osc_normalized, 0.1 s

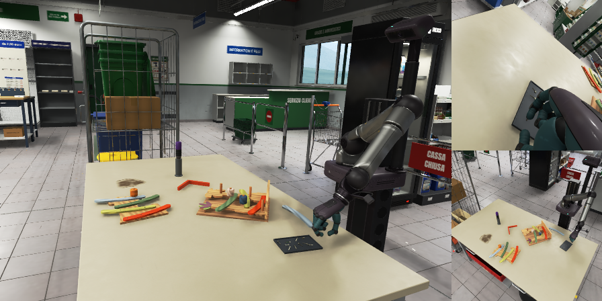R 469 330 43, 3 0 -100, 99 -11 3, 8, tips 18 30 106, 18 64 107, 6 44 74, -10 40 66, -21 39 59. Base. Camera 1193 1133 573, -38 -90 -22, -93 38 3

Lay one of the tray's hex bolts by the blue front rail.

[0.000, 0.000, 0.000, 0.000, 0.000, 0.000, 0.82, 0.000, 0.000, 0.000, 0.000, 0.000, 0.000, 0.000, 0.000, 0.000, 0.000, 0.000, 0.000, 0.000, 0.000, 0.000, -0.003, 0.027, -0.002]
